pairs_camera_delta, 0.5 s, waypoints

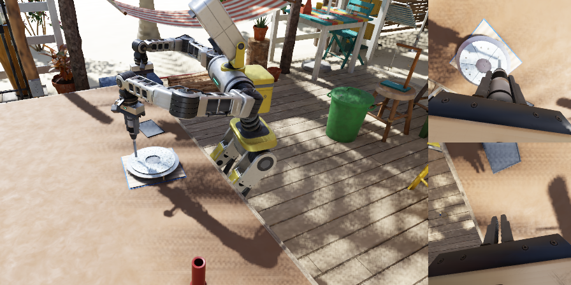R -373 -300 1711, -3 83 55, -88 23 -41, 7. L -324 -52 1292, -4 83 55, -81 -35 47, 33. Base. Camera 873, 4 -83 -55

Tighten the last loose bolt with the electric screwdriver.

R: position x=+0 y=+0 z=+0 grip=+1 | L: position x=+0 y=-6 z=+15 grip=-10
